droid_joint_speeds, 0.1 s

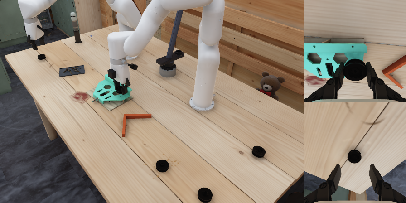R joints 3 33 -43 103 27 55 -176, 526 -644 106, -1 0 -100, 82 57 -1, 66. L joints 46 3 -4 140 1 37 -133, 364 55 83, 0 0 -100, -10 100 0, 49. Camera 890 962 810, -49 -61 -62, -78 62 0

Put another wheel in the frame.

[-0.21, -0.01, 0.25, 0.02, -0.10, -0.13, 0.05, 0.26, 0.00, 0.00, 0.00, 0.00, 0.00, 0.00, 0.00, 0.66]
